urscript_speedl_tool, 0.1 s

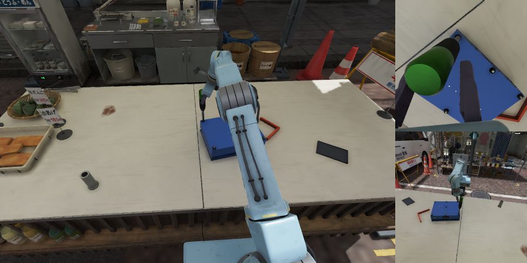R 45 540 776, -27 95 18, 36 -7 93, 52. Base. Camera 806, 0 72 70, 100 0 0

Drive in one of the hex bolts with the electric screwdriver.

speedl(in_tool([0.000, 0.004, 0.000, 0.00, 0.00, 0.00]), a=5)
rq_move(70)
set_base([0.000, 0.000, 0.00])
